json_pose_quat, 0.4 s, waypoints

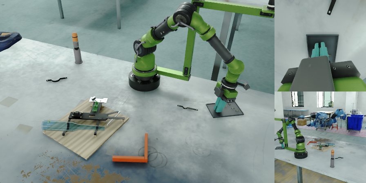R 80 407 17, 11 -13 -98, -73 -68 0, 6. Camera 1054 430 787, -73 -33 -60, -41 91 0
{"arm": {"position": [0.080, 0.407, 0.017], "rotation": [0.036, 0.913, -0.400, 0.079], "gripper": 0.006}}

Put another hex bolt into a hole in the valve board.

{"arm": {"position": [0.083, 0.404, 0.034], "rotation": [0.039, 0.921, -0.379, 0.077], "gripper": 0.000}}
